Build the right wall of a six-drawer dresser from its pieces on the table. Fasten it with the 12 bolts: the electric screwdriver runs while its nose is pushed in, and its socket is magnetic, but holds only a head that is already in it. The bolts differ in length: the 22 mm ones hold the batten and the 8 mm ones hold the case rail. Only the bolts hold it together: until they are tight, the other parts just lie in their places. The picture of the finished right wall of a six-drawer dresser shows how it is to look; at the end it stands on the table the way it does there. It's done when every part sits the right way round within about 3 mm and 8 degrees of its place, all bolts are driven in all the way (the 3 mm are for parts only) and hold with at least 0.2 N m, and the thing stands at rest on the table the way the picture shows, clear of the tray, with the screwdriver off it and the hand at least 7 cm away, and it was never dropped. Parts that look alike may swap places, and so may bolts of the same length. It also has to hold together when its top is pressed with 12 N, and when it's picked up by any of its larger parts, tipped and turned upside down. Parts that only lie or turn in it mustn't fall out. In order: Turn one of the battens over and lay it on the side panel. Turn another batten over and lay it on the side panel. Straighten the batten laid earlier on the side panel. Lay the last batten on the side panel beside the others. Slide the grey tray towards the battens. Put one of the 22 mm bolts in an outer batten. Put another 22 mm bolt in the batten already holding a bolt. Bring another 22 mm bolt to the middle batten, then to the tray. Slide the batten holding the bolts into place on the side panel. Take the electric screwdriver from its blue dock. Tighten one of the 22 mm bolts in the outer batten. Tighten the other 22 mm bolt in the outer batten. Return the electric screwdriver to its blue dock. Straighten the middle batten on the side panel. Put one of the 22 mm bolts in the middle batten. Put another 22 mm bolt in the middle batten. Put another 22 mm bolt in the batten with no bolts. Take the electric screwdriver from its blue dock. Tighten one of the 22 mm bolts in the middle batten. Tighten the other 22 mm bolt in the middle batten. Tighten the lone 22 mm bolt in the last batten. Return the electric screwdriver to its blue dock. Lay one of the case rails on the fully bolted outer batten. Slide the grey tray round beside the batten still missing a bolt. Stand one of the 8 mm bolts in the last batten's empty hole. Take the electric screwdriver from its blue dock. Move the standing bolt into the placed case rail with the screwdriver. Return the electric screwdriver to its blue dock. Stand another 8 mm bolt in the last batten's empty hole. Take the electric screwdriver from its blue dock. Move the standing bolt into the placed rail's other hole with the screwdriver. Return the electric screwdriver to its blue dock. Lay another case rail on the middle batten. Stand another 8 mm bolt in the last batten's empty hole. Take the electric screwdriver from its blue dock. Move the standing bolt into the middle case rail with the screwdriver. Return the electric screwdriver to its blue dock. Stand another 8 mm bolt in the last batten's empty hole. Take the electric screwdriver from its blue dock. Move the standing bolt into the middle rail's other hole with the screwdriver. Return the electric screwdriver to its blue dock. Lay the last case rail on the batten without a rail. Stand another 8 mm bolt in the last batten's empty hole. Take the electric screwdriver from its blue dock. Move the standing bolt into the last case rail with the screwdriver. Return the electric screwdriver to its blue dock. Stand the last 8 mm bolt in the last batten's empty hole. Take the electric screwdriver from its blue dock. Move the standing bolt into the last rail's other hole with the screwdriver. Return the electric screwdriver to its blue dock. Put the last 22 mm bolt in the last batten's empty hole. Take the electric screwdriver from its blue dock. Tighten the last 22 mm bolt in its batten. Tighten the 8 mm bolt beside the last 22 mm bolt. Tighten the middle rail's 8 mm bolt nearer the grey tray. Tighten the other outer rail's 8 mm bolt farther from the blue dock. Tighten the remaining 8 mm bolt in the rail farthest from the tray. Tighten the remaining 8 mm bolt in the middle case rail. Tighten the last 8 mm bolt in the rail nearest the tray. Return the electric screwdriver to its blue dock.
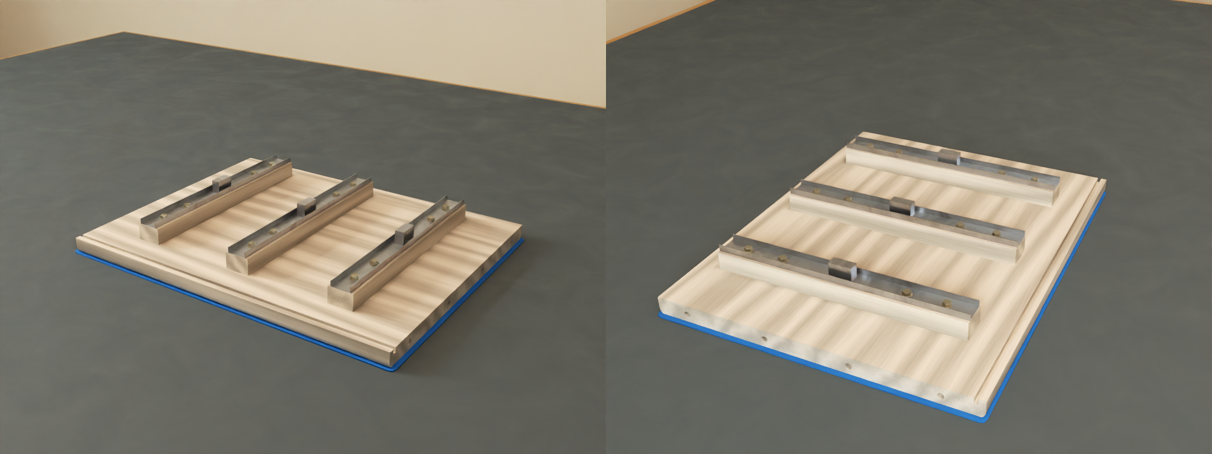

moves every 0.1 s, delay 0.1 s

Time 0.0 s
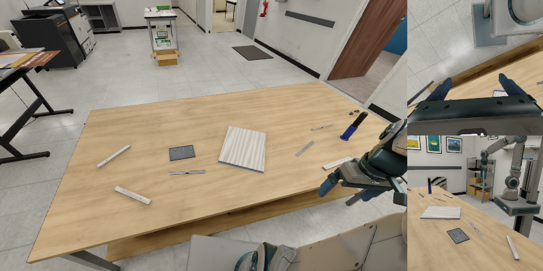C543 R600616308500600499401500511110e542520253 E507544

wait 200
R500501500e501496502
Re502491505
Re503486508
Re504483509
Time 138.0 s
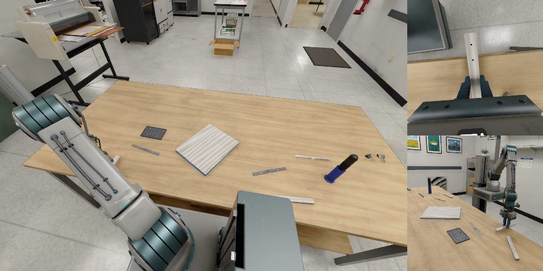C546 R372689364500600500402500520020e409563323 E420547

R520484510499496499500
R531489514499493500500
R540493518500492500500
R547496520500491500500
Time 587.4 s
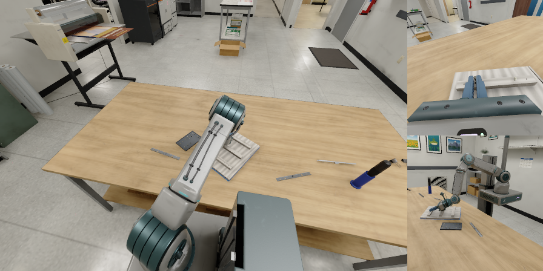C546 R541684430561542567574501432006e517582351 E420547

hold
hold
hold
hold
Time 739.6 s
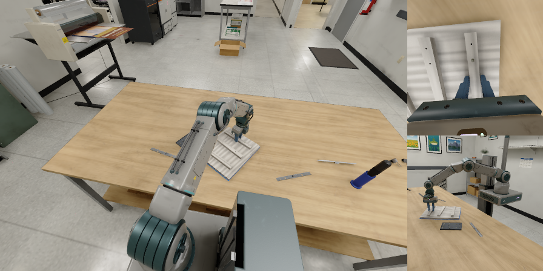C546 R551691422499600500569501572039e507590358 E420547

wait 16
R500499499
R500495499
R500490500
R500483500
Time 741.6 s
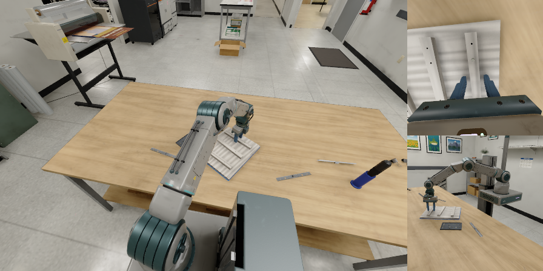C546 R551689421499600500569501572039e507589358 E420547

R500478500
R500475500
R499478499
R499483500
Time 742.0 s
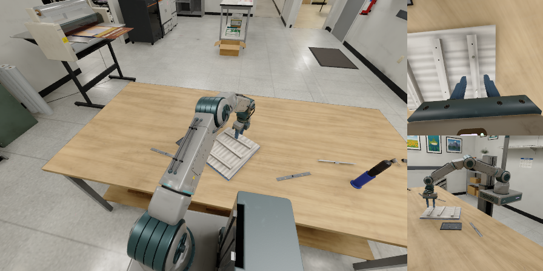C546 R551681421499600500569501572039e506584357 E420547

R499490500
R500495501
hold
hold
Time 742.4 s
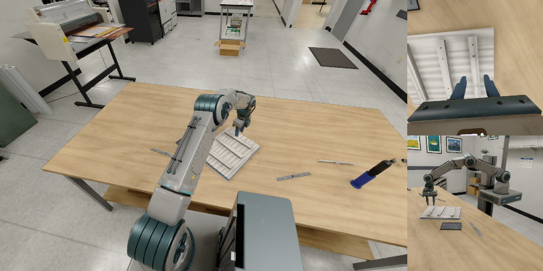C546 R551677422499600500569501572039e505582356 E420547

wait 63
R502498497500500500522
R507495494
R515490487
R523485480
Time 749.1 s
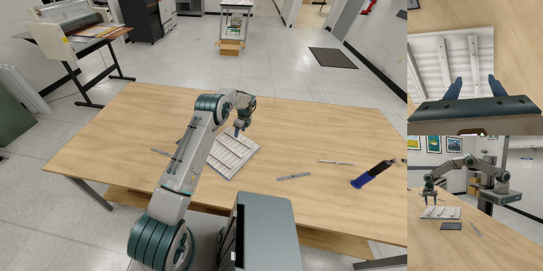C546 R553676420499600500569501572061e506580355 E420547

R529481473
R535478469500499500500
R538477467
R539476468
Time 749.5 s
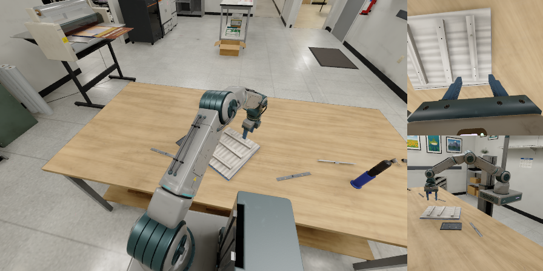C546 R565668409499600500569501573061e513573349 E420547

R539476468
R538477468
R538477467500499500500
R537478467
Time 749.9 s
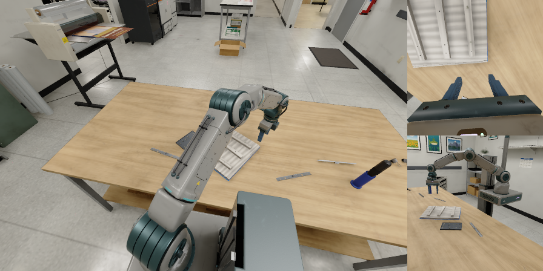C546 R581658396499600500568501573061e520569341 E420547

R538478467
R538479468
R538479467
R538478466
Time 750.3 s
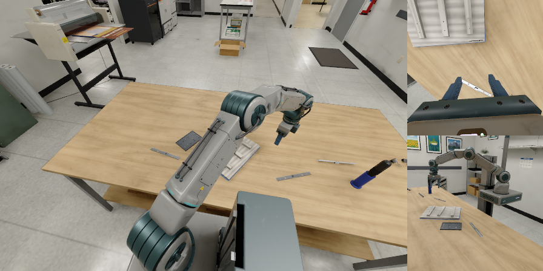C546 R595651385499600500568501574061e526567336 E420547

R537479467
R534481470500499500500
R527485477
R519488483
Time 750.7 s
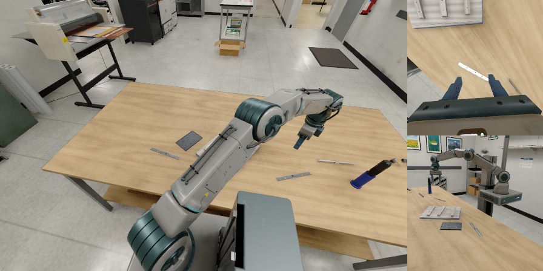C546 R611641371499600500567501574061e536570328 E420547

R511493490
hold
R501499499
hold
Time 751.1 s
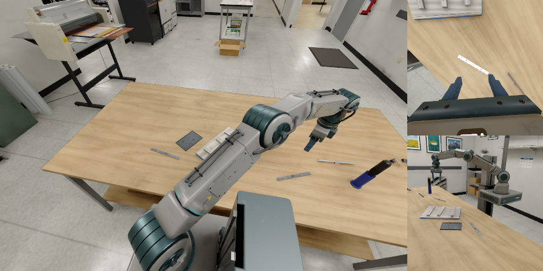C546 R615639367499600500567501574061e538571326 E420547

hold
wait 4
B499500500
B493500500
B483500499
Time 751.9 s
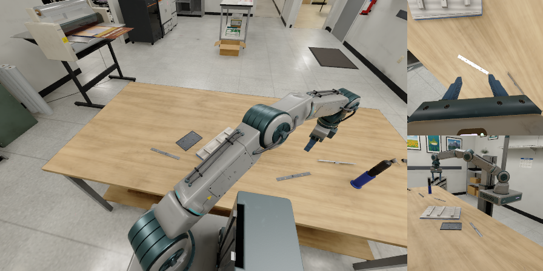C546 R615639367499600500567501574061e538571326 E420547

R502501498 B470500498
R503501497 B459500497
R503500497500501500500 B449500496
R502500498 B441500495
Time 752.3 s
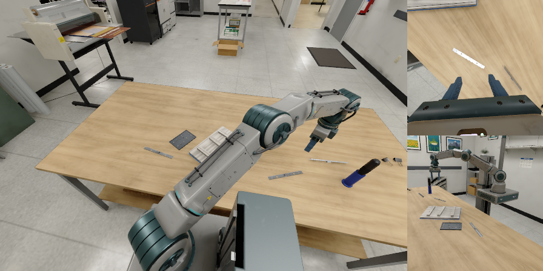C546 R615639367499600500567501574061e536571326 E420547

R502501498 B434501495
B430501495
B429501496
R498499502 B430500498
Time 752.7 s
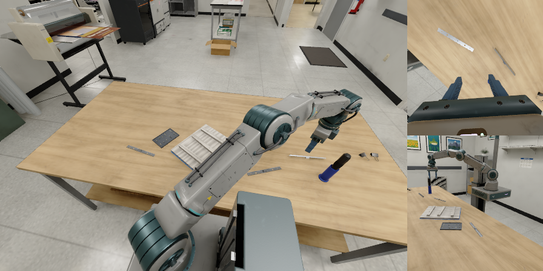C546 R616639366499600500568501574061e538571326 E420547

R497499503 B433500498
B438500498
B445500497
R500500499 B454500497
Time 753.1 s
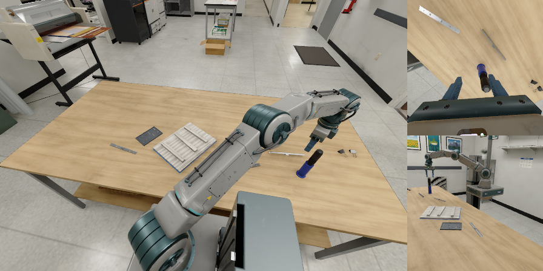C546 R615639367499600500568501574061e538571326 E420547

B464500498
R499500500 B476500499
R497499502 B488500500
R496499503500499500500
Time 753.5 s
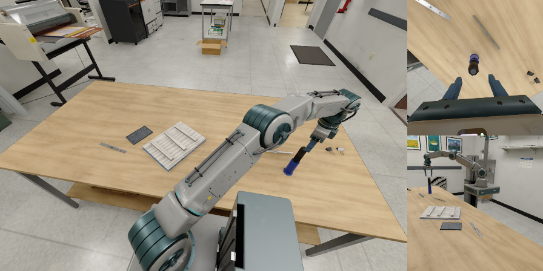C546 R615639367499600500568501574061e537571326 E420547

hold
hold
hold
hold
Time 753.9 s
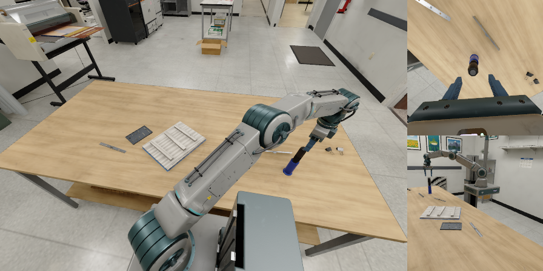C546 R615639367499600500567501574061e538571326 E420547

hold
hold
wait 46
R499502500
R497505501500499500500
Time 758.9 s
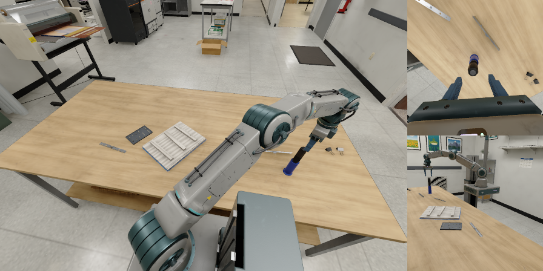C546 R615639367499600500567501574061e538571326 E420547

R495510502
R495515502500499500500
R496522501500499500500
R496527501
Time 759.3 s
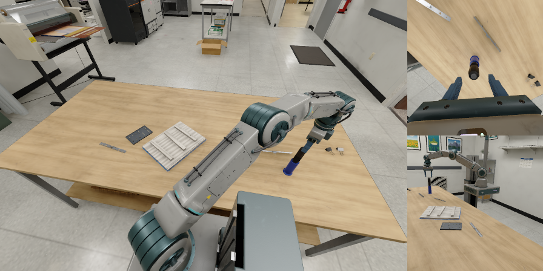C546 R613644368499600500566501575061e537571327 E420547

R496531501500499500500
R497532500
R499531500
R500527500
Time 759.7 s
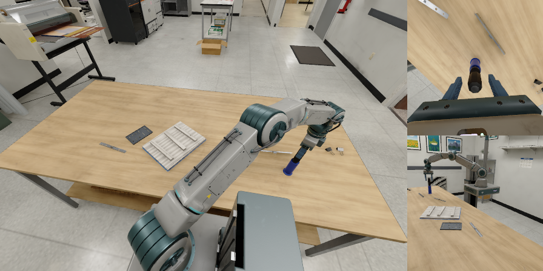C546 R612656368498600500565501576061e537574329 E420547

R500520500
R500513499
R500507499
hold
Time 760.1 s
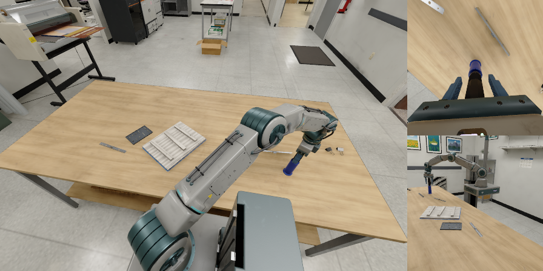C546 R612664368498600500565501576061e538577330 E420547

hold
hold
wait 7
R500500500500500500460
R500500500500500500460
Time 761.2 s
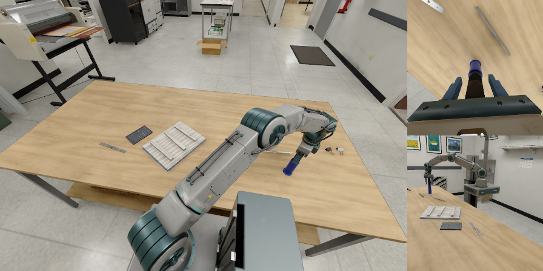C546 R612664368499600500565501576061e538577330 E420547

R500500500500500500460
R499500500500500500490
R499500500500500500490
R500500500500500500490
hold
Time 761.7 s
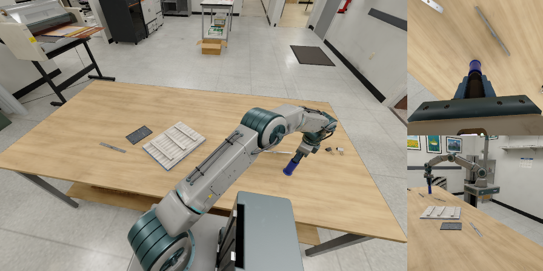C546 R612664368499600500565501576029e538577330 E420547

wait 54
R500498500
R500495500
R499489500
R499482500
R499476500
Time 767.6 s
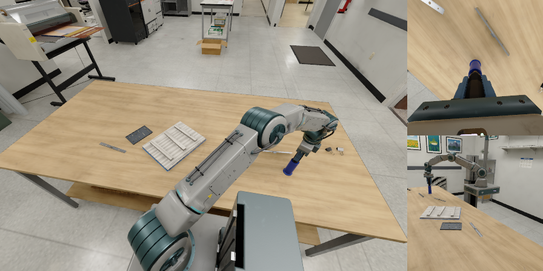C546 R612662368499600500565501576029e538576330 E420547

R499472500
R500469500
R500466500
R500462499
